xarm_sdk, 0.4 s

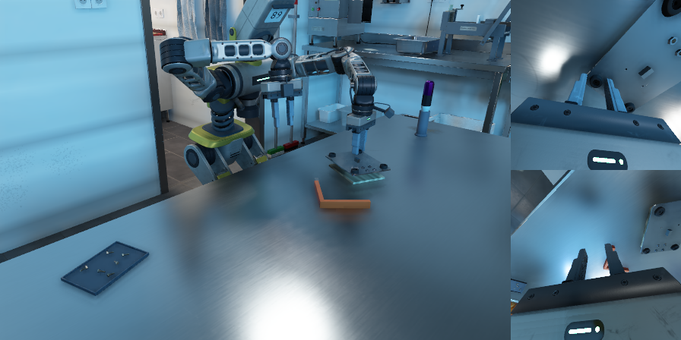R 403 -251 170, 16 -7 -98, 42 91 0, 33. L 534 -11 49, 0 0 -100, -1 -100 0, 33. Base. Camera 1098 -1178 521, -60 69 -40, 76 66 0
right.set_servo_cartesian([402.7, -251.2, 169.9, 179.9, 10.0, 155.0])
right.set_gripper_position(255)
left.set_servo_cartesian([533.6, -10.9, 49.4, -179.8, -0.2, -0.6])
left.set_gripper_position(257)
base.move(0.0, 0.0, 0.0)

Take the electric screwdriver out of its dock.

left.set_servo_cartesian([534.3, 6.6, 77.5, -179.2, -1.1, 0.9])
left.set_gripper_position(543)
